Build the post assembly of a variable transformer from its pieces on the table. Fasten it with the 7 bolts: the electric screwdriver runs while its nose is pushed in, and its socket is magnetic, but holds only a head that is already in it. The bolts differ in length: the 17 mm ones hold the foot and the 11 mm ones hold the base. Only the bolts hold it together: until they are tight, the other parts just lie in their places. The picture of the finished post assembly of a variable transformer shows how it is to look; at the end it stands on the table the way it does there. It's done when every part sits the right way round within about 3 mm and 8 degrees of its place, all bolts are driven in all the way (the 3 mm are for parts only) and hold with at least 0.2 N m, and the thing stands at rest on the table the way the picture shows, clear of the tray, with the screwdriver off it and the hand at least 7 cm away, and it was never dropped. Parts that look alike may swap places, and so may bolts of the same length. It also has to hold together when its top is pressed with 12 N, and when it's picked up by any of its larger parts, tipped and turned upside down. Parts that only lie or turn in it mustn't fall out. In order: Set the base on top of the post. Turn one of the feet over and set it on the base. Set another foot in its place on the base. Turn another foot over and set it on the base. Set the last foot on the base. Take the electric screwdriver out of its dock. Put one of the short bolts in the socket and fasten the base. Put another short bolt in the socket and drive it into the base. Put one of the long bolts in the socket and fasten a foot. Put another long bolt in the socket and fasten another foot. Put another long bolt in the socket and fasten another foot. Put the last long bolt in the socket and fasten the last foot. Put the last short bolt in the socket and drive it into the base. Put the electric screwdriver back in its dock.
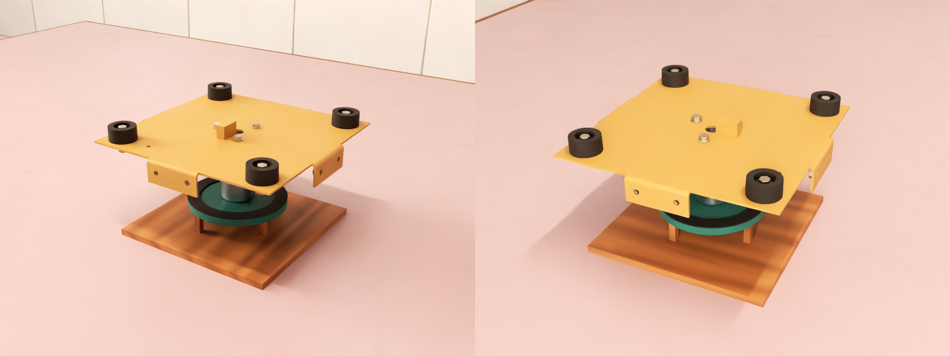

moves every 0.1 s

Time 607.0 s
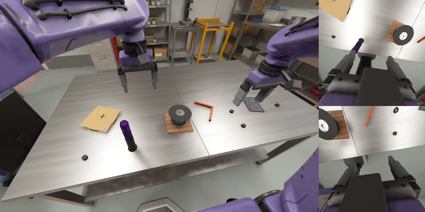C545 R586582341500600500598500521094e548507269 L480567344501600500598499520094e446517266 E489545

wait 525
R503500497500501500500 L496500499500499500500
R507500493500502500500e497500499 L491500497500498500500
R516500484500505500500e493500497 L480500493500495500500
R525499473500507500500e490501496 L469499488500492500500
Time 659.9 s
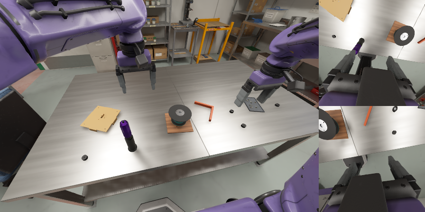C545 R588582339499600500598501519094e547507269 L478568343501600500598499521094e444516265 E489545

R535498463500510500500e490500495 L456498483500489500500
R543497456500512500500e493500495 L447498479500487500500
R547497451500513500500e495500497 L442499477500485500500
R548498449500514500500e492503505 L440500477500484500500
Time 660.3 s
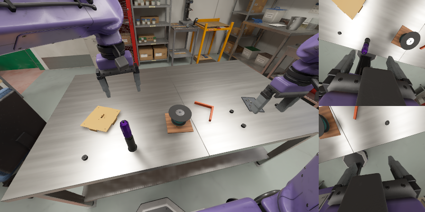C545 R600582328499600500600501508094e545507267 L464567338501600501594499534094e437511257 E489545

R546500449500514499500e490506515 L441501478500485500500
R544501451499513499500e490508524 L442501479499486500500
R540501456499511499500e494509527 L449500481499487500500
R534501463499510499500e499508526 L457500483499489500500e474498480
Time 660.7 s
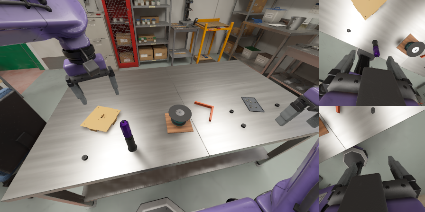C545 R614582313499600500600501494094e543509273 L446567331501600501588498548094e429508248 E489545

R527500472e502507521 L467500486500492501500e474500486
R520500480499505499500e502506517 L477500490500494501500
R512500488500503499500 L485500494e484502495
hold
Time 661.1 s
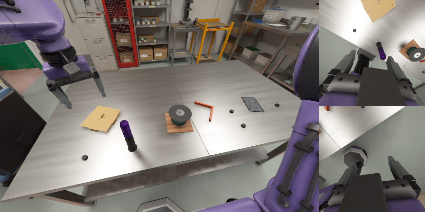C545 R621582305499600500599501487094e544511278 L437567328501600501584499555094e422508244 E489545

R503500498500501500500
hold
hold
hold
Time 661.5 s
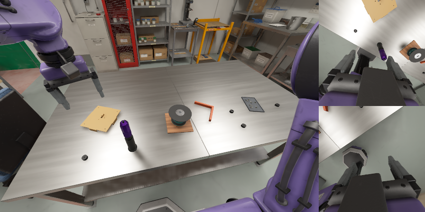C545 R622582305499600500599501486094e544511278 L436567327500600501583499555094e421508244 E489545

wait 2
B500500498
R502500497500501500500 L503500502500501500500 B500500489
R507500489500503500500 L510500505500503500500 B500500474
R515501477500505500500 L520500511500505500500 B500500457
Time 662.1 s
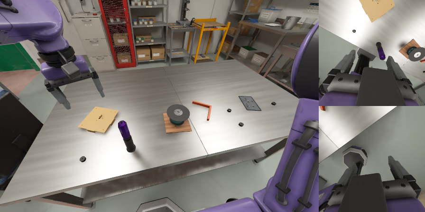C545 R622582304500600500599500485094e545511278 L437567328501600501584499554094e421508244 E489545

R521501468500507500500e512497498 L529500515500507500500 B500500444
R523501464500508500500 L533500516500508500500 B500500434
R520500465500508500500 L530500514500508500500 B500500429
R515500472500506500500 L524500511500506500500 B500500428
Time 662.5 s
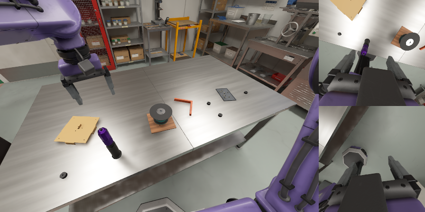C545 R628582294499600500598501478094e548510277 L445567332501600500588499548094e425509250 E489545

R509499482 B500500432
R503499493 L505500502 B500500440
R496499505500499499500 L495500498500499500500 B500500451
R490499517500497499500 L485500493500496500500 B500500465
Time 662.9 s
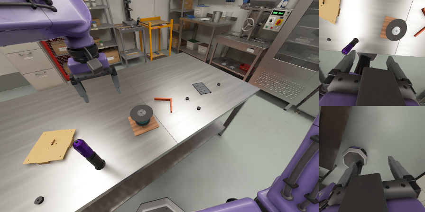C545 R630582290499600501597501475094e549509276 L448567334500600500589500545094e426510252 E489545

R483499527500494500500 L475500488500494500500 B500500481
R479500534499492500500e486505508 L469500485500492499500
R477500536499492500500 L468500483500492499500
R480500531500493500500 L473500486500493500500
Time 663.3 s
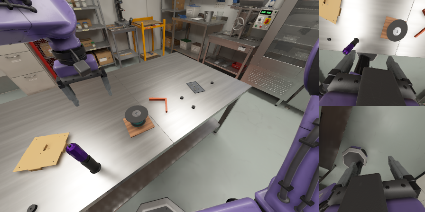C545 R625582299500600500598500482094e546510278 L441567330501600500586499552094e423509247 E489545

R486500522500495500500 L482500490500495500500
hold
L496500496e494501497
hold
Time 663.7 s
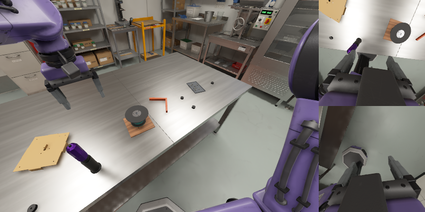C545 R622582305500600500599500486094e544511279 L436567327501600500583499555094e421508244 E489545

hold
L499500500
hold
hold
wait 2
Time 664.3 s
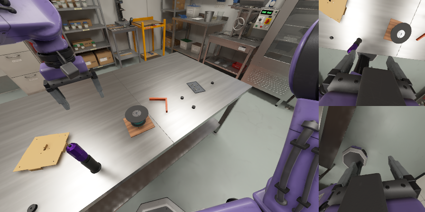C545 R622582305500600500599500486094e544511279 L436567327501600500583499555094e420508244 E489545

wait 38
R498502503 L496502500
R494504508500499500500 L491506500500501500500
R487509518500498500500 L480514499500503500500
R479513528500497500500 L468522498500505500460
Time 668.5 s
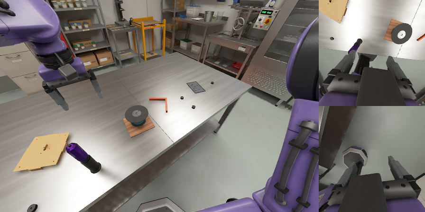C545 R620583307500600500599500487094e543511279 L434569327501600500584499554094e419509244 E489545

R472519538500496500500 L456530497500506500460
R467523546500495500460e484511515 L449535496500507500460
R465526550500494500460 L444539496500508500476
R463527552500494500460 L442541496500508500500e461517498
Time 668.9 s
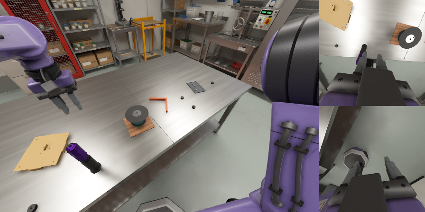C545 R611590319500600499600500492058e539514283 L420579326501600500588499548030e410511243 E489545

R462528553501494500478 L441542497500509500500
R462529554501494500500e488515519 L441543498500508500500
R462530554501494501500 L440543498500509501500
R462530555501494501500e500511517 L439543498500508501500
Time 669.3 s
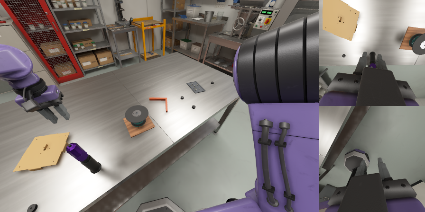C545 R600598336500600499600500498036e535519289 L402592326501600500592499540030e398517243 E489545

R462532555501495501500e508507515 L439544498500508501500
R462532555501495500500 L439544497500508501500
R463532555501495500500 L440546496501508500500e467530501
R464532555501494500500 L441547495501508500500
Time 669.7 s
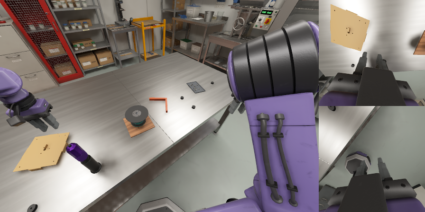C545 R588608352500600499600500504036e536522295 L383605325501600500595499532030e388525244 E489545

R463532554501494501500 L442548495500508501500
R462532553501494501500 L443548496500508501500e473534505
R462532551501494501500 L446547497500507501500
R462531550501494500500 L449546497501507501500
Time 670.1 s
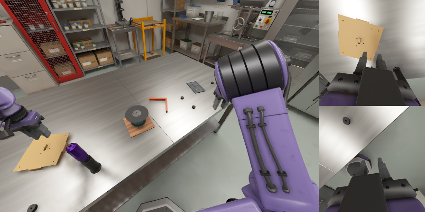C545 R577618368499600499599501510036e537530303 L366620324501600500597499524030e379536245 E489545

R463532550501495500500 L456543497501506501500
R464534551501495500500 L464538497501505501500
R466536550501495500500 L476530498
R469536547501495500500 L485521500
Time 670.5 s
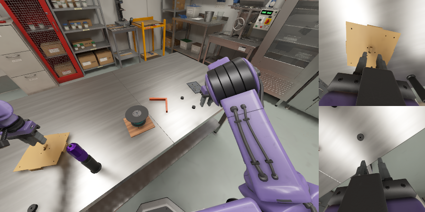C545 R566628384500600499599500516036e538541312 L354633323501600500598499518030e375544248 E489545

R473534541501495500500 L493513501500501500500
R478530533
R484524524501497501500
R490518515e502524509
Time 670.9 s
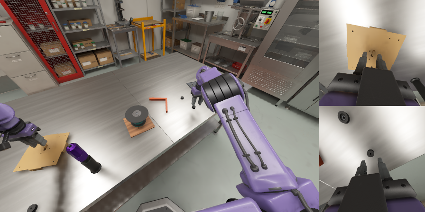C545 R558638395500600499598501520036e540553319 L352636323501600500599499517030e374546249 E489545

R495511508
hold
hold
hold
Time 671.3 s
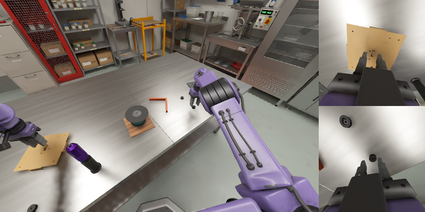C545 R557641397499600500598501521036e540557320 L352636323501600500599499517030e374546249 E489545

hold
hold
hold
R500500500
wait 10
L500501500
L501503501
L502506501
L502509502
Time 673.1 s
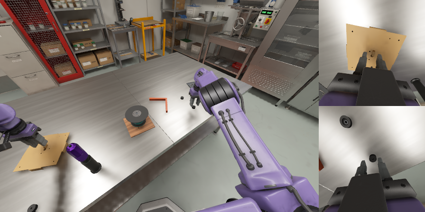C545 R557641397499600500598501521036e540557320 L352637323501600500599499517030e374546249 E489545

L502512501
L502513501
L501513501e498507502
L501512500
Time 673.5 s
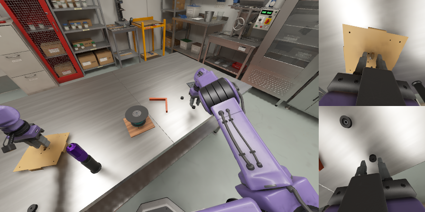C545 R557641397499600500598501521036e540557320 L353640323501600500599499517030e374548251 E489545

L501510500
hold
L501503500
hold
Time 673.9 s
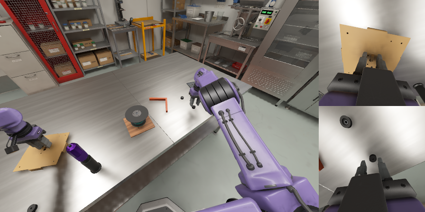C545 R557641397499600500598501521036e540557320 L353643323501600500599499517030e374549251 E489545

L500501499500500500470
hold
hold
hold
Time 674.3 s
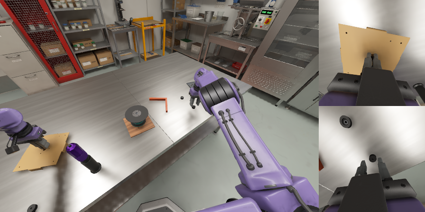C545 R556641397499600500598501521036e540557320 L353643323501600500599499517007e374549251 E489545

R500500500
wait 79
L499496500
L500491500500500501500
L503479502
